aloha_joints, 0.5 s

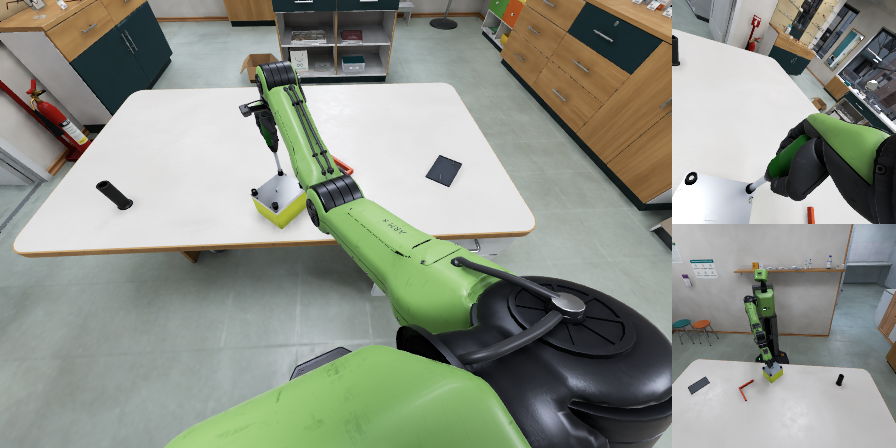R joints 59 -7 58 -80 -7, 738 -79 992, 0 -1 -100, 98 19 0, 28, tips 15 24 124, 24 67 126, 6 66 125, -10 43 56. Torso joints 692. Base. Head -22 56. Camera 114 -27 1435, 52 -21 -83, -38 -93 0
[1.028, -0.115, 1.007, -1.399, -0.121, 0.29, 0.015, 0.024, 0.124, 0.024, 0.067, 0.126, 0.006, 0.066, 0.125, -0.010, 0.043, 0.056, 0.692, 0.000, 0.000, 0.000, -0.385, 0.977]

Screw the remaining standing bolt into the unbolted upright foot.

[1.025, -0.113, 0.993, -1.387, -0.121, 0.13, 0.019, 0.056, 0.113, 0.021, 0.049, 0.120, 0.006, 0.052, 0.119, -0.010, 0.042, 0.056, 0.691, 0.000, 0.000, 0.000, -0.385, 0.975]
